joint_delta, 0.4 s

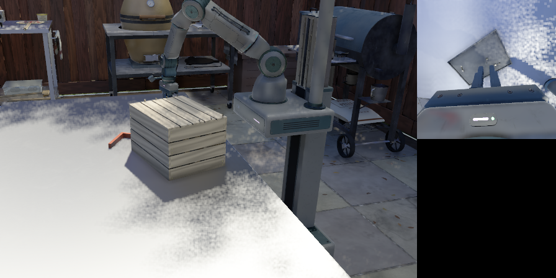R joints 18 51 -34 106 47 38 84, 421 -345 46, 2 0 -100, 25 -97 0, 13. Torso joints 528. Base. Camera 855 1555 662, -30 -88 -37, -95 31 2

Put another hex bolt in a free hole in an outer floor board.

R501519502494507488507500 B500500500
